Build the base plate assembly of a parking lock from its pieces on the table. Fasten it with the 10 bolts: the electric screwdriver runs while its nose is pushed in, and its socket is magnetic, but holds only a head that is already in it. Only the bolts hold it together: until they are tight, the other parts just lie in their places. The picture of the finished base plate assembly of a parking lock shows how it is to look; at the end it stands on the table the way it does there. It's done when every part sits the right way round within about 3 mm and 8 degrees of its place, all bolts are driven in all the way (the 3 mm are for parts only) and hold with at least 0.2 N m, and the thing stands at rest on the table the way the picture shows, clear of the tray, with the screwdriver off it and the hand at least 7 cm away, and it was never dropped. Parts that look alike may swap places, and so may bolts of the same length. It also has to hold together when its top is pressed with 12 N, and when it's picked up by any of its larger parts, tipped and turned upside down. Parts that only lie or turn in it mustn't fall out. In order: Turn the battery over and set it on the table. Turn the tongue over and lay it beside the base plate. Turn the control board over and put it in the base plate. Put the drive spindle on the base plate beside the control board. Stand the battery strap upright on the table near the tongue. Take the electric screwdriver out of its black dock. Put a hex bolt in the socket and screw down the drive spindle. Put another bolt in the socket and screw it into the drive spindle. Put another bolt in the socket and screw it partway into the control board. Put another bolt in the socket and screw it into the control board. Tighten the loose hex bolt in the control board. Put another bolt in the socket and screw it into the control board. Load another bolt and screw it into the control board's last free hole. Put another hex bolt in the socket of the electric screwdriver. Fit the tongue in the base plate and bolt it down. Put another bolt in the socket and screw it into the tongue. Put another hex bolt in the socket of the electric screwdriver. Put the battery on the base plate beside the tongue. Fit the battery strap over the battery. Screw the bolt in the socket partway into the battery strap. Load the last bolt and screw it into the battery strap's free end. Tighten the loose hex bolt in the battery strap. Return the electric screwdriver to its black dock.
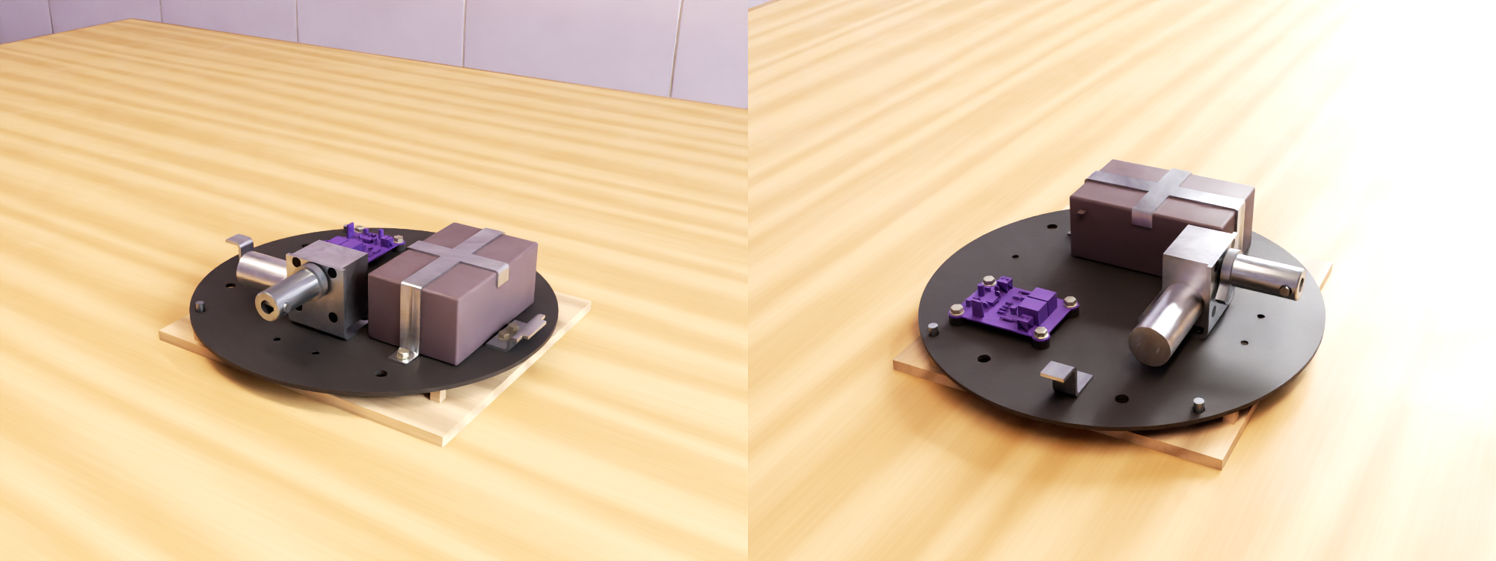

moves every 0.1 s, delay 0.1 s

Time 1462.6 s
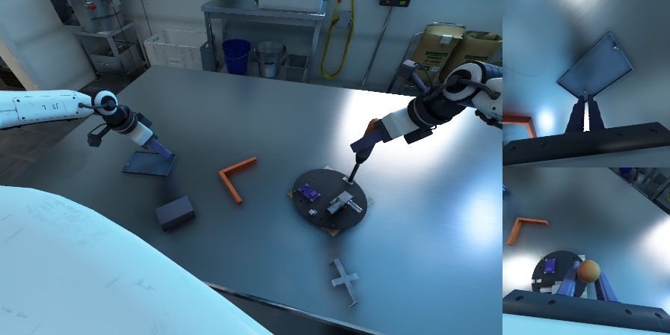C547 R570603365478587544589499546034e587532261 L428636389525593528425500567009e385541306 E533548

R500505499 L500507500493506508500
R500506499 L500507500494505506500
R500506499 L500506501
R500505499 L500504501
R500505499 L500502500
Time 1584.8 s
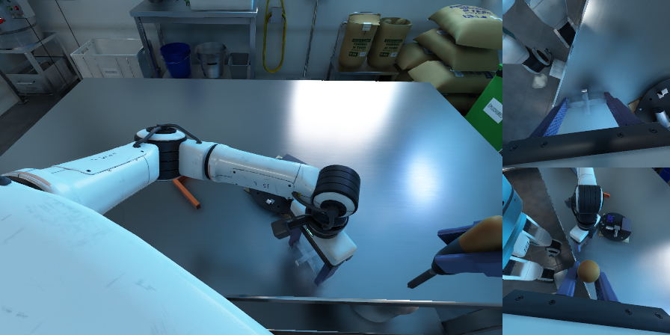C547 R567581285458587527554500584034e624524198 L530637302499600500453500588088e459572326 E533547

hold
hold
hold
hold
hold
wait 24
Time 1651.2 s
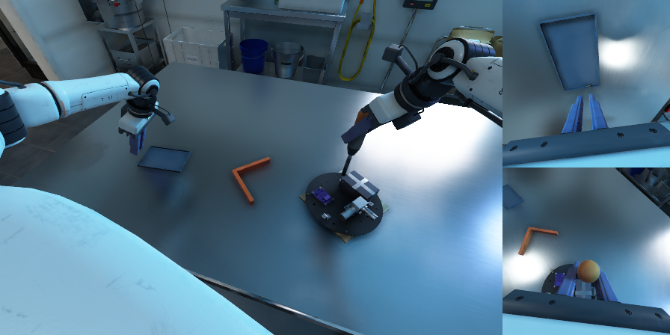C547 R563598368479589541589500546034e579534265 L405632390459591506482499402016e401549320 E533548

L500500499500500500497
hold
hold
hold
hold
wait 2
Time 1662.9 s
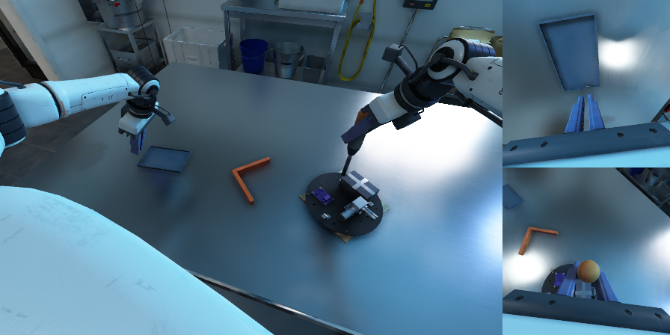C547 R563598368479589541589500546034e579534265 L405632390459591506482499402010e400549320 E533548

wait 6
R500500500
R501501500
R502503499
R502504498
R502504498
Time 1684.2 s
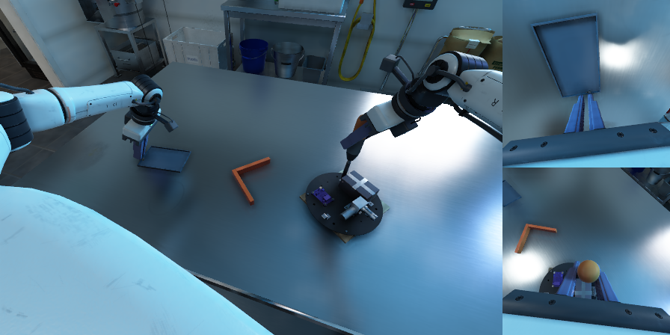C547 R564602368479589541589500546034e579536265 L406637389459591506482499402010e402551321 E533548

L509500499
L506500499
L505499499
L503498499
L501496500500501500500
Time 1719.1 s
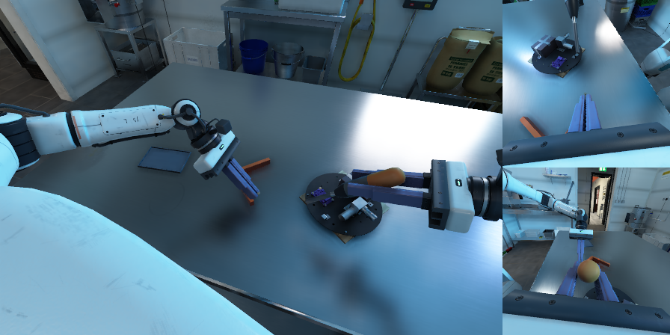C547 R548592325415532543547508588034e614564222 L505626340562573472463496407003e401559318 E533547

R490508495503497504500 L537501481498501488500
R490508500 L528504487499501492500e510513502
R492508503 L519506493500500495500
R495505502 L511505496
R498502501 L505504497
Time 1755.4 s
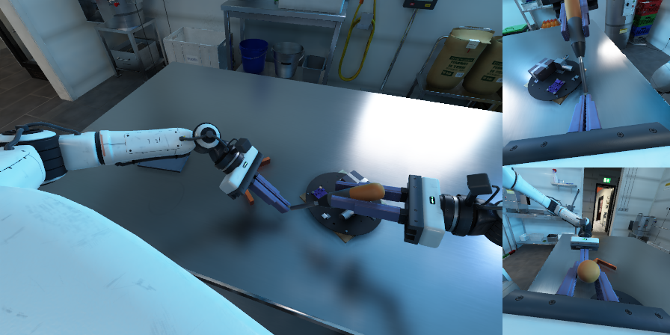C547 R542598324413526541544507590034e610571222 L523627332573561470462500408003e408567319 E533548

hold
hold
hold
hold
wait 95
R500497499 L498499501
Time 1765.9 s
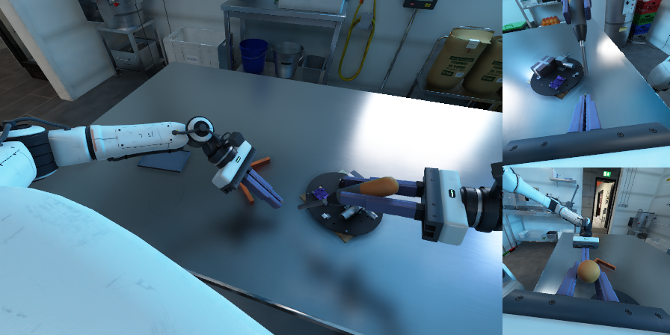C547 R545592320415534541545507589034e614566220 L516625335571564470462499408003e406565318 E533547

R522485466492501482500 L459501521502499513500
R523485463490501480500 L455503521502499516500
R523486460490502479500 L454503522503498517500
R523486459490502479500 L455503524503498517500
R522486461490502481500 L456504525503498517500
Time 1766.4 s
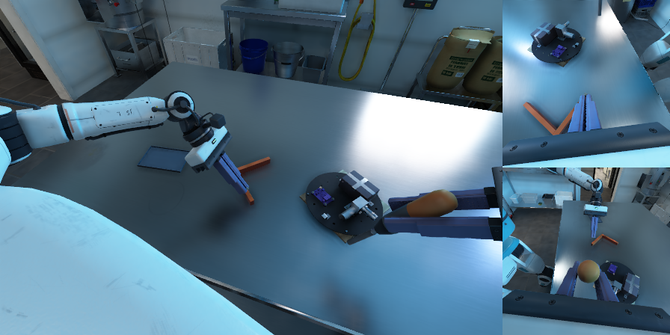C547 R557584300436568535551503586034e624544206 L493627347551582475466493406003e400556318 E533548

R522487465491502483500 L456505525503498517500
R518490473493501487500 L455504524504498516500
R512493483495500491500 L455503523505498516500
R507496492497500495500 L455502523505497517500
R503498497 L455501523504497517500
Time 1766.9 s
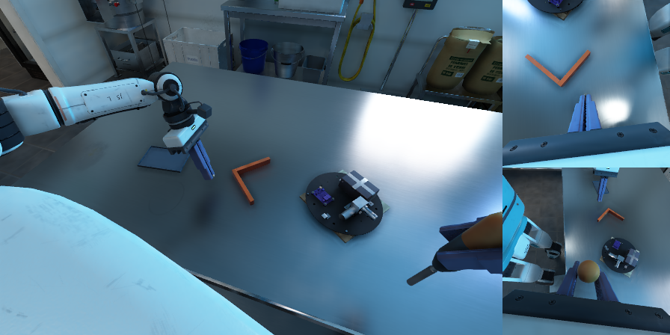C547 R567578285458587527554500584034e625532199 L465629362521596484474490404003e399551319 E533547

L454501523504498516500
L454502524505498516500
L453502524506497517500
L453501523506497516500
L453500523506498516500e502495503
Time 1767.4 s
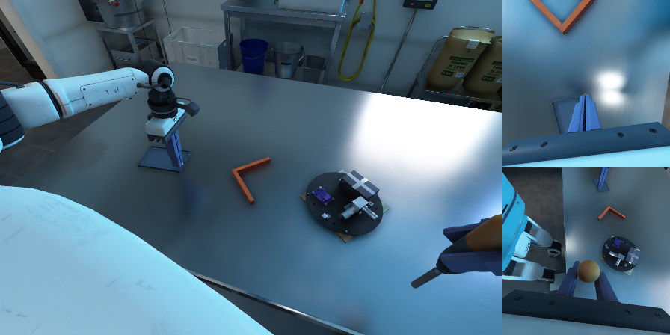C547 R567578285458587527554500584034e625532199 L441630374494600492481491402003e400550319 E533548

Re500496500 L451500524506498516500
L453501523506498515500e503500502
R500499500 L458503521507498514500
L466506518506498512500
L475507515504499509500
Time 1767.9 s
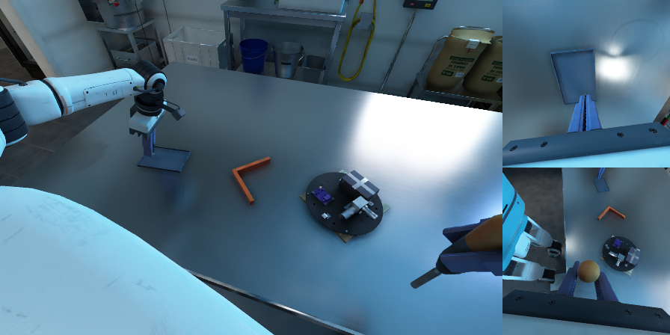C547 R567578285458587527554500584034e625531199 L414631387465594503488498401003e402549321 E533548

L484509509503499506500
L494509504
L498506500
hold
hold
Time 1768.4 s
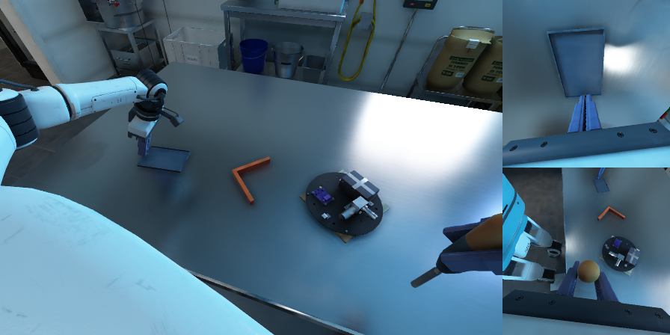C547 R567578285458587527554500584034e625532199 L409635390460592505489500401003e403551322 E533548

hold
hold
L500500500
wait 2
L500501500
L500503500
L500505500
L500506500
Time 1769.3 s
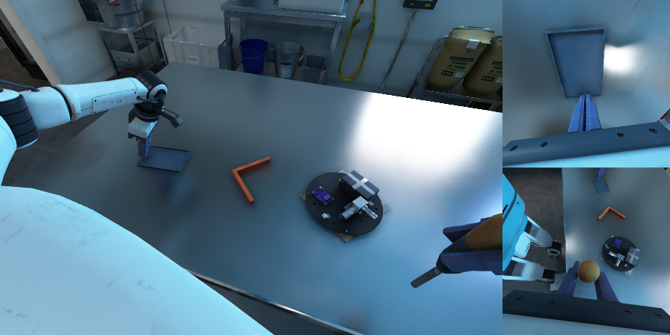C547 R567578285458587527554500584034e625532199 L409636390460592505489500401003e403551322 E533547

L499505500
L500504500
L500502499500500500514
L500501499500500500507
hold
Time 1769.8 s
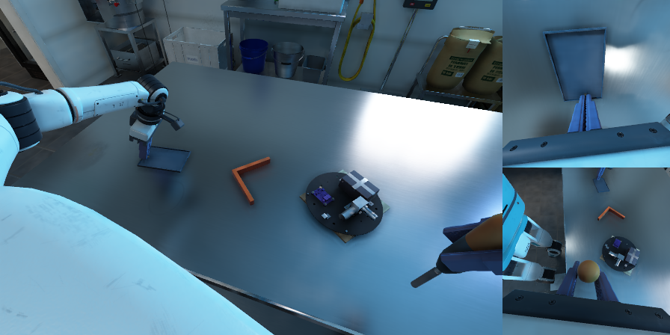C547 R567578285458587527554500584034e625532199 L409638389460592505489500401003e404552322 E533548

hold
hold
hold
L500499500
L500495500
L499492501
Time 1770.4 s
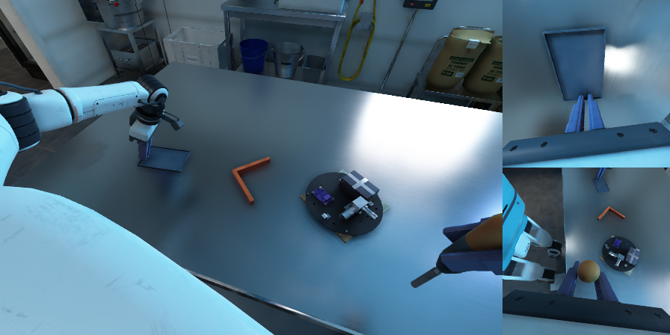C547 R567578285458587527554500584034e625532199 L409638389460592504489500401009e404552322 E533547

L499492501
L500493500
hold
hold
hold
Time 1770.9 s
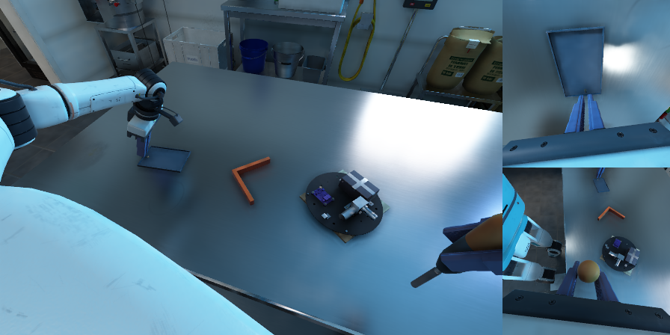C547 R567578285458587527554500584034e625532199 L409634389460592505489500401009e403551322 E533548

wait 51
L500502500
L500505499
L500507499
L500509500
L500508500
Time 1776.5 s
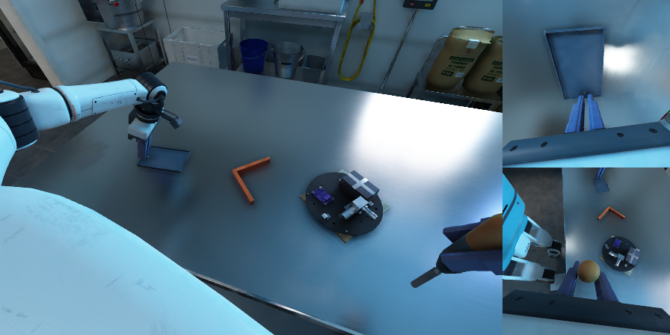C547 R567578285458587527554500584034e625532199 L409637389460592505489500401009e403551322 E533548

L500506500
L501505500
hold
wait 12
L501503500
L501502500
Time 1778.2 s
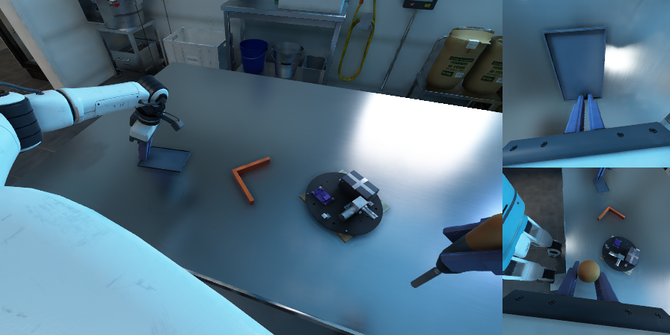C547 R567578285458587527554500584034e625532199 L409638390460591505489500401009e404552322 E533547

L501501500
hold
L501501500500500500497
hold
hold
hold
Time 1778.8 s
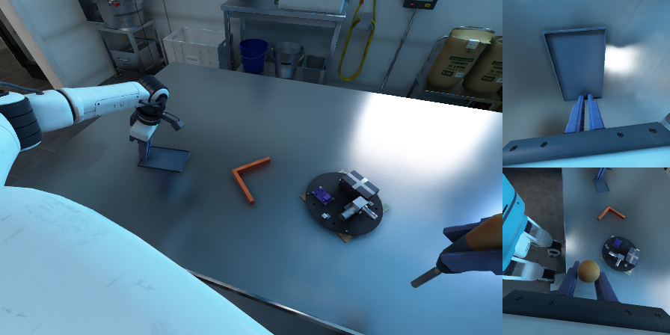C547 R567578285458587527554500584034e625532199 L409638389460591504489500401003e404552322 E533548

hold
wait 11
L500498500
L500492500
L500487500
L500486500
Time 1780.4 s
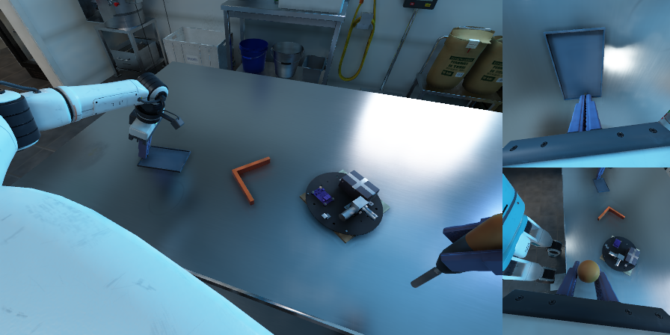C547 R567578285458587527554500584034e625532199 L409635389460591504489500401003e403551322 E533548

L500490500
hold
hold
hold
L500500500
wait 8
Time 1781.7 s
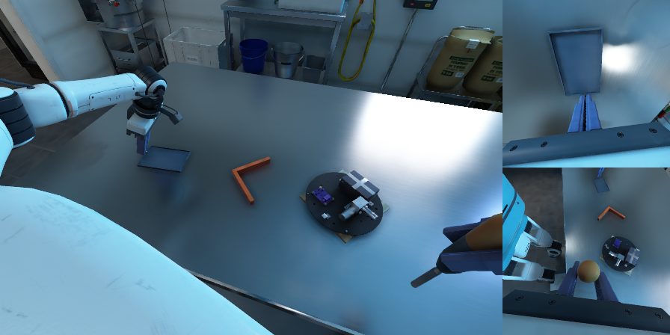C547 R567578285458587527554500584034e625532199 L409632389460591504489500401003e403550322 E533547

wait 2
R499500501 L501499499
R498500504501500502500 L504498497499501498500
R496502509502500505500 L513498493498501495500
R495505513503499507500e500505503 L524498488497501492500
R492507516504499508500 L535499484495502489500
R490507519506499510500 L545500480494502486500
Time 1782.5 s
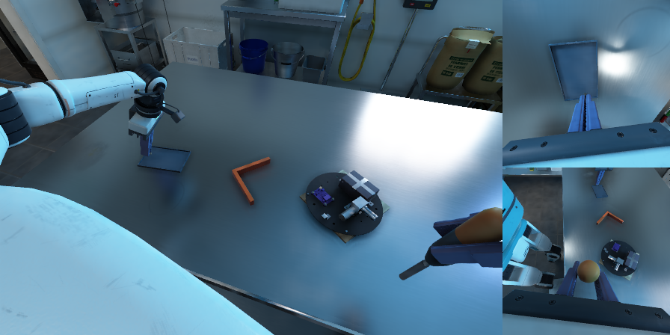C547 R566580289452583529553502585034e625534200 L416632386466594502488498401003e401550321 E533548

R489507521506499511500 L549501476493503484500
R489506522506499512500 L548500475493503483500
R488506522505499511500 L548499474494503482500
R488507520505499511500 L548498474494503483500
R489506519506499511500 L550497475494502483500
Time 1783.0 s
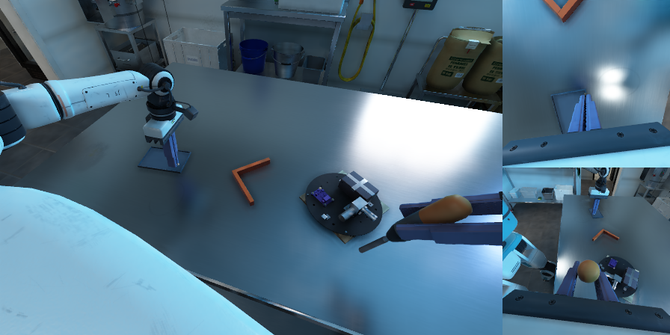C547 R559585301435567535550504586034e624543205 L442632373495600492480492402003e399550319 E533548

R491506520506499511500 L551498475494502482500
R491506520506499511500 L551497474495503482500
R490505519506499512500 L551497473495503482500
R490505518505499512500 L551496473495503482500
R491506519505499511500 L550496474496503482500
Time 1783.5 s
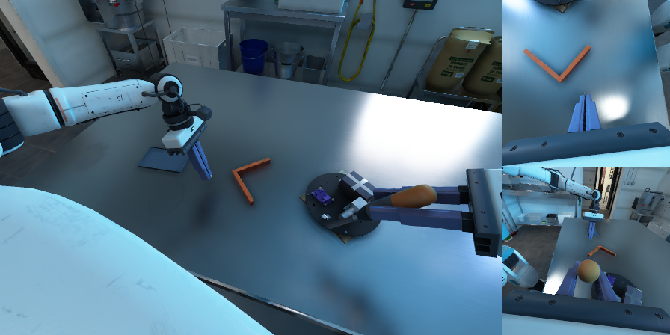C547 R553589312421547539547506588034e621555211 L470630359527595482472490405003e399552318 E533548

R491505519505499510500 L549496475496502482500
R490505516505499509500 L549497475496502482500
R490505512503500507500 L549497474497502482500e504511500
R491506508502500504500 L549496473497502482500
R493507505501500502500 L546496475497502483500
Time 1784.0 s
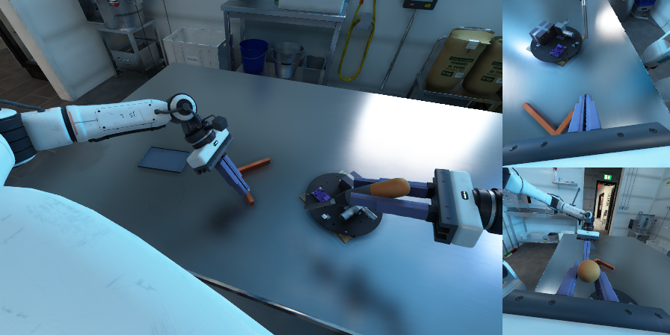C547 R548592321413528541544507590034e614566219 L498628344556579474465494407003e401557318 E533547

R494507504 L542499479498501485500
R494507503 L535502484499500489500
R494507502 L527503488499500493500
R495505502 L517504492499500496500
R497503501 L508504495
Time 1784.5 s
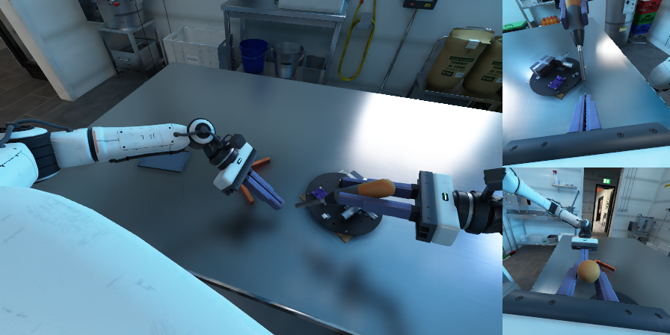C547 R544596323413526541544507590034e611569222 L520627333572562470462499408003e407566318 E533548

R499501500 L503503498
R500500500
hold
hold
hold
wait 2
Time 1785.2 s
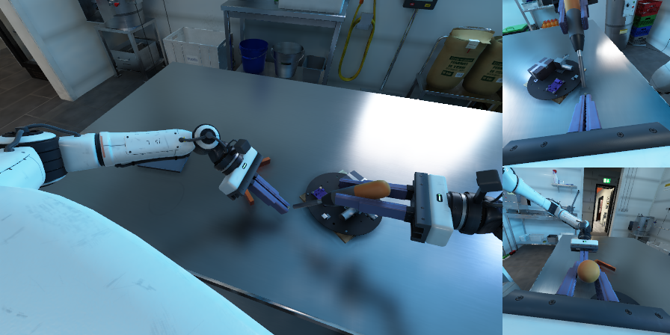C547 R543597324413526541544507590034e611570222 L522628332573561470462499408003e408568318 E533547

hold
hold
hold
hold
hold
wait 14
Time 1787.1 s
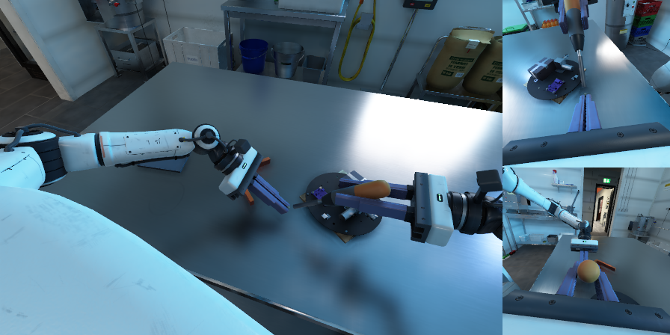C547 R543597324413526541544507590034e611570222 L522628332573561470462499408003e408568318 E533547

hold
hold
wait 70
R499500500
R498502500
R498504501
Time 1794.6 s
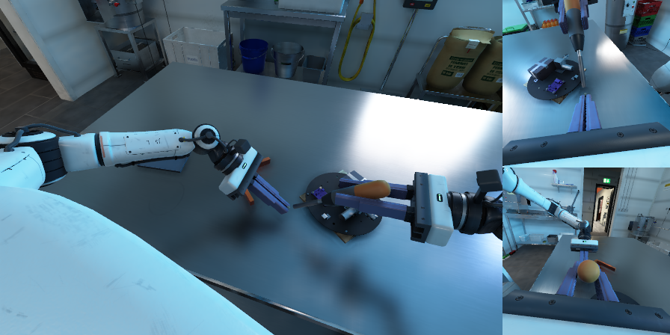C547 R543597324413526541544507590034e611570222 L522628332573561470462499408003e408568318 E533547

R498506502
R496506502
R495505501
R496504501
R497505501
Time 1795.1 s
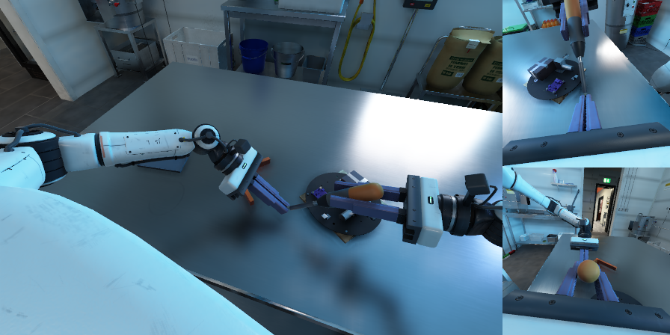C547 R541600325413526541544507590034e610571223 L522628332573561470462499408003e408568318 E533548

R497505501
R497504501
R497503500
R498503499
hold
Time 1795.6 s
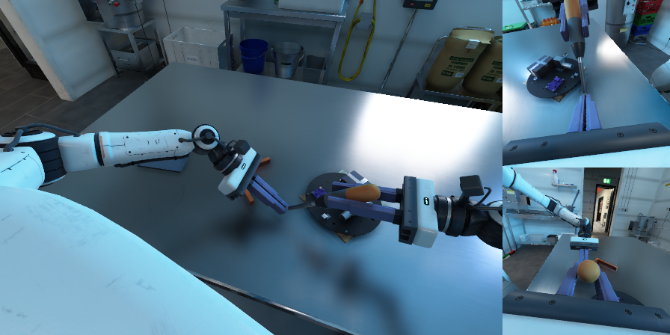C547 R541601325412526541544507590034e609572224 L521629332572562470462499407003e408568318 E533547

hold
R499501500
R501499499
R502496499
R503491498
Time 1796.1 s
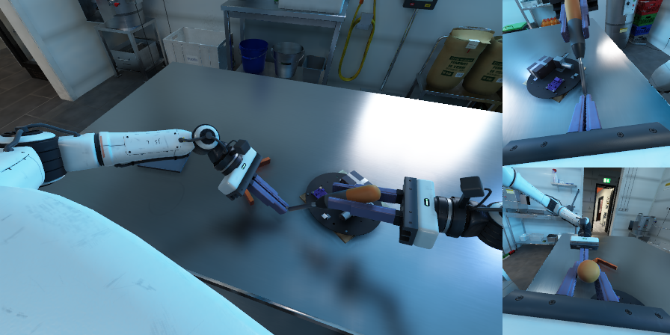C547 R541601325413526541544507590034e609572223 L522629332572562470462499408003e408568318 E533547

R504489498
R503490498
R501493499
hold
hold
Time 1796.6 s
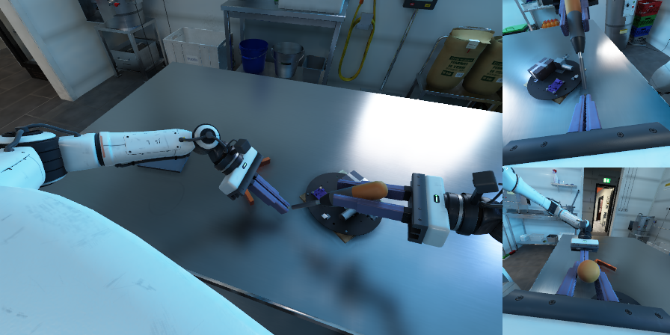C547 R542597324413526541544507590034e611570222 L522628332573561470462499408003e408568318 E533548

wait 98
R499500501
R497502502
R495504502
R495505502
R495505502
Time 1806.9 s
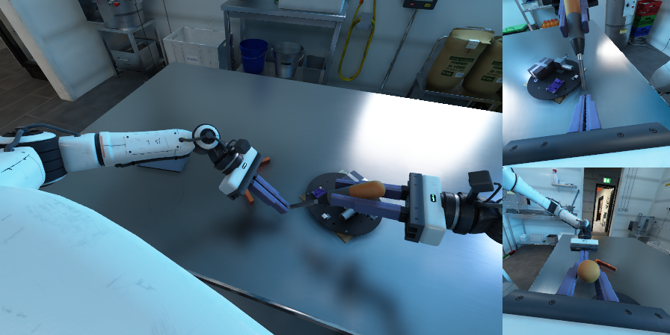C547 R541598325413526541544507590034e610571223 L522628332573561470462499408003e408568318 E533548

R495505502
R495504502
R495505502
R495505502 L502497498500501499500
R495504501
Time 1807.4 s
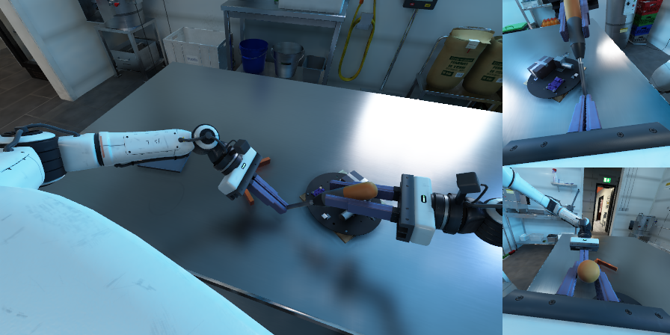C547 R539601326412526541544507590034e609572225 L521629333573562470462499407003e408568318 E533548

hold
L504496498
hold
R499502500
R501500499 L504496498
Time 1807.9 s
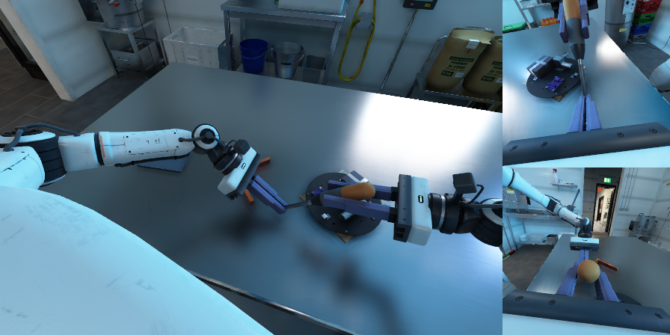C547 R539601326412526541544507590034e608572225 L521629333572562470462500408003e408568318 E533547

R500499500500500500500 L500500500500500500500
hold
hold
R499500500
hold
